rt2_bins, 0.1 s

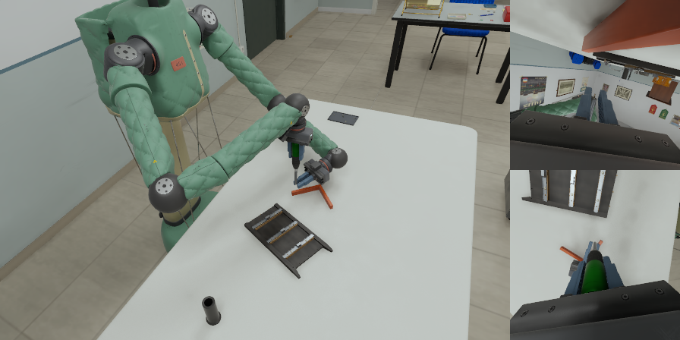R 699 -116 237, 0 0 -100, -100 0 0, 31. L 705 -105 85, -50 -85 -15, 86 -50 -1, 14. Camera 1070 -1028 1011, -40 65 -65, 88 46 -8

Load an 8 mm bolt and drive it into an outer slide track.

0 126 122 126 128 128 128 255 132 137 129 128 127 128 223
